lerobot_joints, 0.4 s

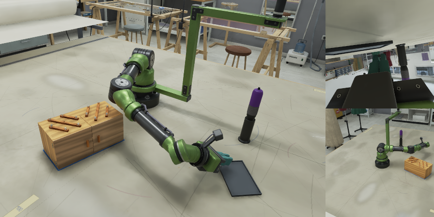R joints -15 92 78 62 -43 82 64, 222 498 802, -76 46 -45, -52 -85 0, 6. Camera 879 607 1348, -75 -42 -51, -52 85 6
{"j1.pos": -15.4, "j2.pos": 91.5, "j3.pos": 77.5, "j4.pos": 61.6, "j5.pos": -43.4, "j6.pos": 81.6, "j7.pos": 64.0, "grip.pos": 6}

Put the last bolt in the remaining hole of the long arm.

{"j1.pos": -15.5, "j2.pos": 90.8, "j3.pos": 76.7, "j4.pos": 61.6, "j5.pos": -42.1, "j6.pos": 81.6, "j7.pos": 63.5, "grip.pos": 0}
